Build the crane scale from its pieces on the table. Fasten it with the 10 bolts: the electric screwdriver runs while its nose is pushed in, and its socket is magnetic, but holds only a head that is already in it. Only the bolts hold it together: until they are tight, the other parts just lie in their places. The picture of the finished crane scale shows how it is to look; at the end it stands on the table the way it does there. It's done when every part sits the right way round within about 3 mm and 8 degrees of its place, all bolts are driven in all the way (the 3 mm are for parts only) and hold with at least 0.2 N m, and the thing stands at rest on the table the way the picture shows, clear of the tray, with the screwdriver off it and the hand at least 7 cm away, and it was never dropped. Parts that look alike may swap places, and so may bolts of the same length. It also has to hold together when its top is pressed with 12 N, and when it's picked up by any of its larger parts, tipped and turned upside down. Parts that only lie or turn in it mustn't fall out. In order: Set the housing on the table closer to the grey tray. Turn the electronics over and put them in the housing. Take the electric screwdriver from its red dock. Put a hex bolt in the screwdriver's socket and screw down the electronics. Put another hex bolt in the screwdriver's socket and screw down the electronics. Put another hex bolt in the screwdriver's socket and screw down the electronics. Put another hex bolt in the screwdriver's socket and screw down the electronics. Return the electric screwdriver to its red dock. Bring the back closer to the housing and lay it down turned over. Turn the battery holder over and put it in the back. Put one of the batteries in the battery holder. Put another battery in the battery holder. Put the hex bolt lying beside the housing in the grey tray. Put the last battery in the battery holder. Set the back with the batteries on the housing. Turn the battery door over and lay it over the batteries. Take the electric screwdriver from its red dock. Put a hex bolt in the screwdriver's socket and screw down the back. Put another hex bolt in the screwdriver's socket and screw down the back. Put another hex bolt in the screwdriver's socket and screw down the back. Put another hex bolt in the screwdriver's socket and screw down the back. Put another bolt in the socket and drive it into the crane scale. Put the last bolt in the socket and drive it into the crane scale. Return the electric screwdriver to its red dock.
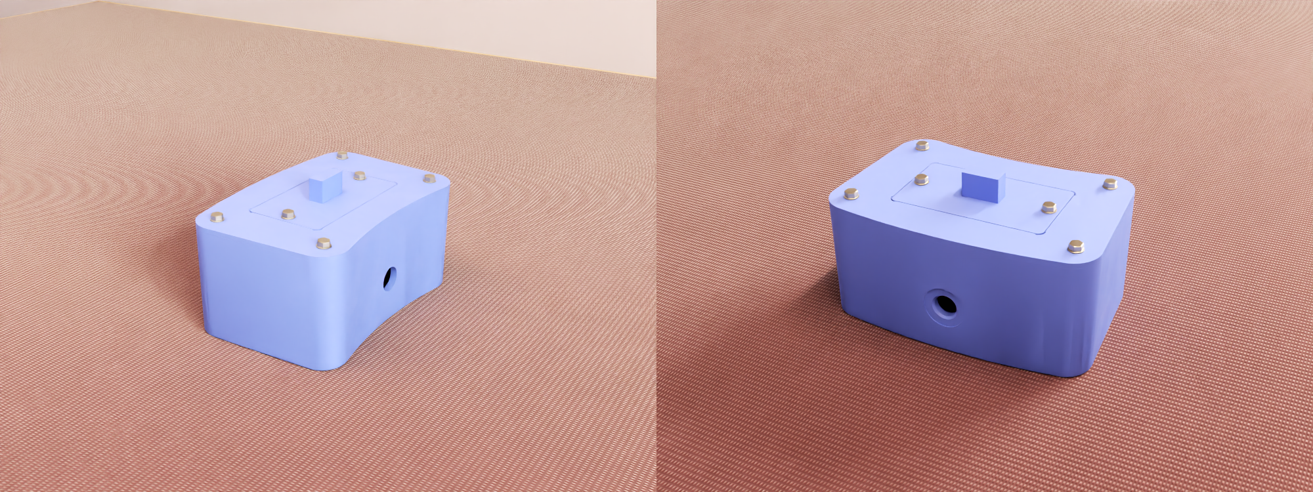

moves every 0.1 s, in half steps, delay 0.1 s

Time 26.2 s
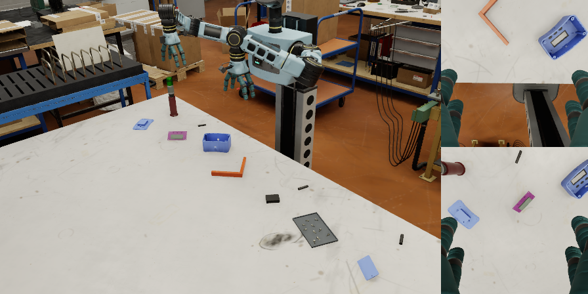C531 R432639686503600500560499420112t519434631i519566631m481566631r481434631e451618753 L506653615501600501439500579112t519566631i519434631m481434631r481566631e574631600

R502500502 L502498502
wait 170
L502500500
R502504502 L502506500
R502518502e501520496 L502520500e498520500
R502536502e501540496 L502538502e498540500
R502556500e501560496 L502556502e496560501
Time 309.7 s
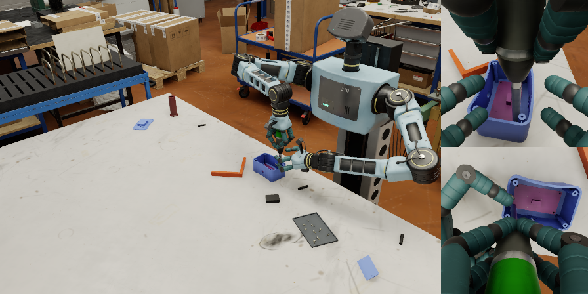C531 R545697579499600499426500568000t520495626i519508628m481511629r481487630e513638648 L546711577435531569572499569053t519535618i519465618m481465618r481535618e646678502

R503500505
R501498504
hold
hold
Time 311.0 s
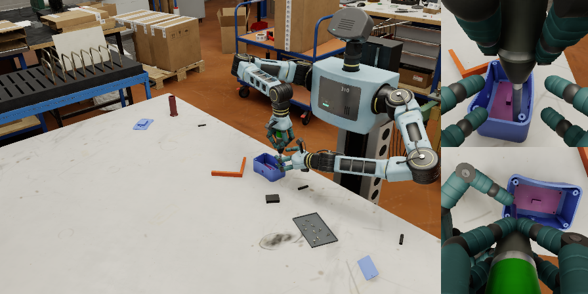C531 R545697579498600499426499568000t520495626i519508628m481511629r481487630e513638648 L546711577435531569572499569053t519535618i519465618m481465618r481535618e646678502

R500520500m500468478
R500522500t498514492i500471479m500468477r500535476
R500524502
hold
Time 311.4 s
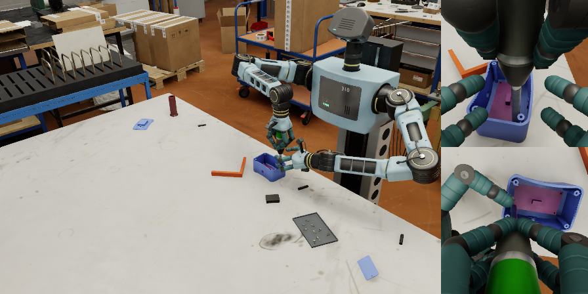C531 R545698579498600499427499568000t520496626i519508628m481511629r481487630e513638648 L546711577435531569572499569053t519535618i519465618m481465618r481535618e646678502

R500524502
R500526502
hold
hold
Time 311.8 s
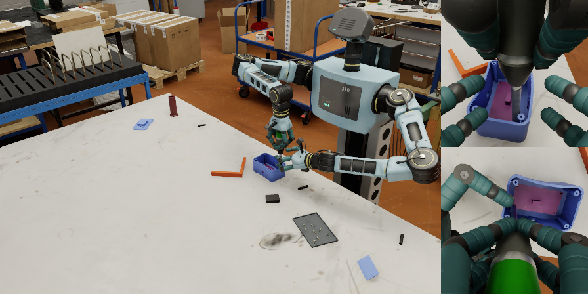C531 R545698579498600499427499568000t520496626i519508628m481511629r481487630e513638648 L546711577435531569572499569053t519535618i519465618m481465618r481535618e646678502

hold
hold
hold
hold
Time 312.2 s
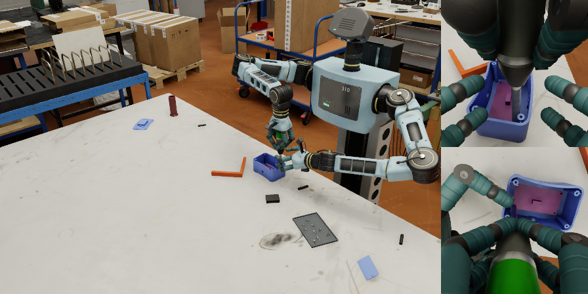C531 R545698579498600499426499568000t520496626i519508628m481511629r481487630e513639648 L546711577435531569572499569053t519535618i519465618m481465618r481535618e646678502

R500526502
hold
hold
hold
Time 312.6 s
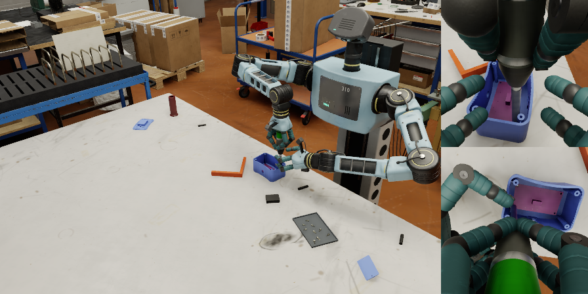C531 R545698579498600499426499568000t520496626i519508628m481511629r481487630e513639648 L546711577435531569572499569053t519535618i519465618m481465618r481535618e646678502

hold
hold
R500526502
hold
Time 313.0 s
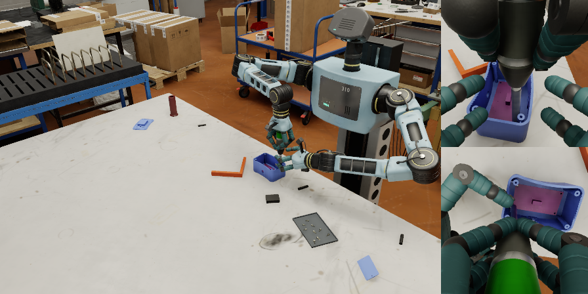C531 R545698579498600499426499568000t520496626i519508628m481511629r481487630e513639648 L546711577435531569572499569053t519535618i519465618m481465618r481535618e646678502

hold
hold
hold
R500526502
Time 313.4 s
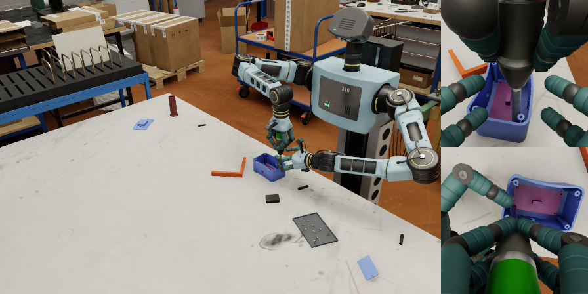C531 R545699579498600499426499568000t520496626i519508628m481511629r481487630e512639648 L546711577435531569572499569053t519535618i519465618m481465618r481535618e646678502

hold
hold
R500526502
hold
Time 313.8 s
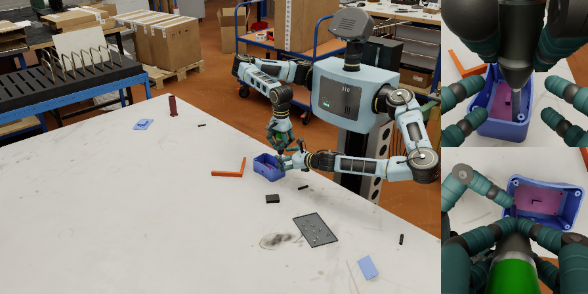C531 R545699579498600499426499568000t520496626i519508628m481511629r481487630e512639648 L546711577435531569572499569053t519535618i519465618m481465618r481535618e646678502

R500526502
hold
hold
R500526502
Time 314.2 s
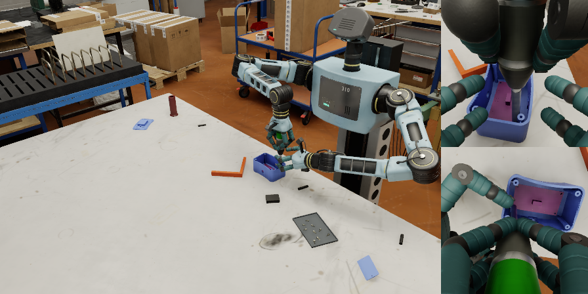C531 R545699579498600499426499568000t520496626i519508628m481511629r481487630e512639648 L546711577435531569572499569053t519535618i519465618m481465618r481535618e646678502

hold
R500528502i500471479m500467477r500535476
hold
hold
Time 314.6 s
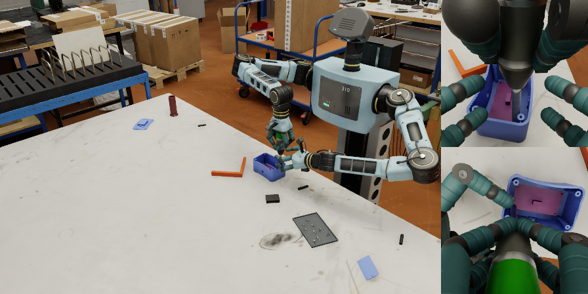C531 R545699579498600499426499567000t520496626i519508628m481511629r481487630e512639648 L546711577435531569572499569053t519535618i519465618m481465618r481535618e646678502

hold
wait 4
Re485630493
hold
hold
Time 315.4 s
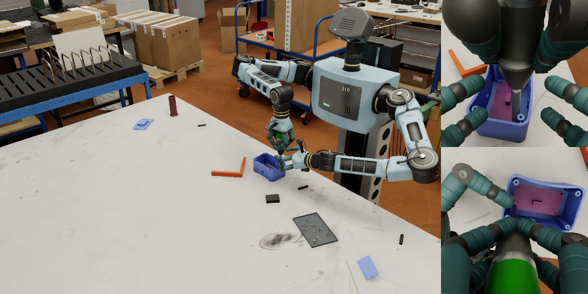C531 R546699579498600499426499567000t520496626i519508628m481511629r481487630e512642648 L546711577435531569572499569053t519535618i519465618m481465618r481535618e646678502

hold
hold
R498528502500500500500
hold
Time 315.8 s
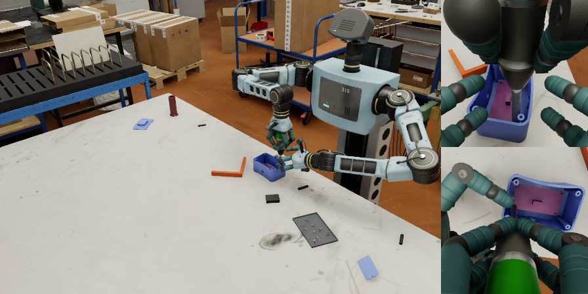C531 R545699580498600499426499568000t520496626i519508628m481511629r481487630e511653647 L546711577435531569572499569053t519535618i519465618m481465618r481535618e646678501

hold
hold
hold
hold
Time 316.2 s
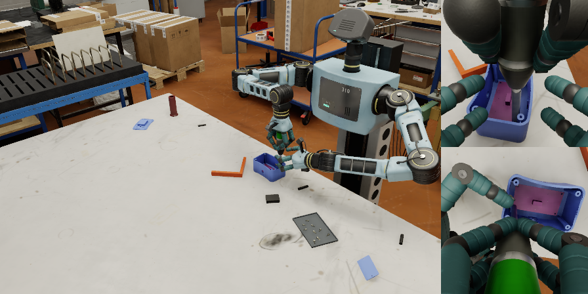C531 R545699580498600499426499568000t520496626i519508628m481511629r481487630e511654647 L546711577435531569572499569053t519535618i519465618m481465618r481535618e646678501

hold
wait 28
R498520500 L508496489495500495500
R498508500 L523490474488500488500
R500500500 L546482454475496473500e525394474
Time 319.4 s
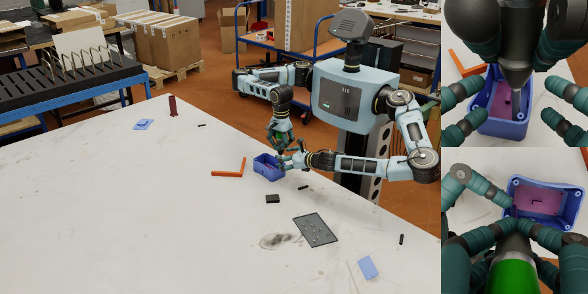C531 R545699579498600499426499568000t521496626i519508628m481511629r481487630e511654647 L547711576435533569572499569053t519535618i519465618m481465618r481535618e646677501

R500494502 L563478437461490458500t500497497i500504497m500504497r500496497
R502492502r500535476 L573478427449478439500t500489491i500511491m500511491r500489491e531358488
R502492502 L574484423437464425500m500511492
R499496506496500497500m500468478 L560496412435458424500t500491495i500509494m500510494r500491494
